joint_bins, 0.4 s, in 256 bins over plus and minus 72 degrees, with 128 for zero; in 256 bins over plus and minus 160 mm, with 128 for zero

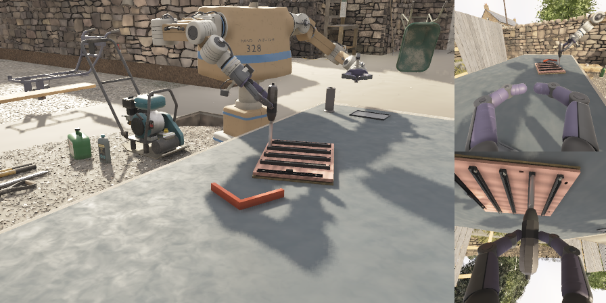R joints 91 66 -87 78 -47 19 -21, 563 -399 925, 58 47 -67, -64 77 -2, 22, tips 0 -20 146, 0 19 144. L joints 12 60 -31 112 -7 19 143, 449 201 930, 58 -81 0, -81 -58 0, 9, tips 0 13 130, 0 -13 130. Torso joints 416. Base. Camera 1462 -1262 1196, -75 58 -33, 61 79 0

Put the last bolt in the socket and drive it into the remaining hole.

128 128 128 128 128 128 128 14 128 128 128 128 128 128 128 128 128 128 128 128 128 19 128 128 128 128 128 128 128 128 128 128
